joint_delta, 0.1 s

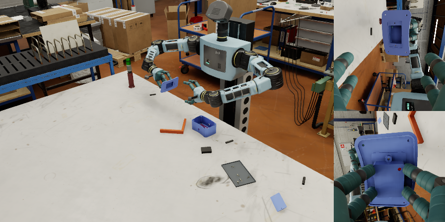R joints 75 62 -81 108 -30 46 -75, 455 -56 181, 1 96 -29, -2 -29 -96, 33, tips 18 -25 130, 19 24 131, -19 25 131, -19 -25 131. L joints 99 69 -113 105 -2 56 -106, 441 117 185, -4 -98 -17, -8 -17 98, 94, tips 19 55 131, 19 -56 131, -19 -55 131, -19 55 131. Torso joints 567. Base. Camera 1397 1230 929, -50 -70 -51, -79 61 -6

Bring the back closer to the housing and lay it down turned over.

R359475575506653464308485t500509497i500484495m500484495r500516495 L426458530515624443421499t500500499i500501500m500500500r500500500 T501 B500500500
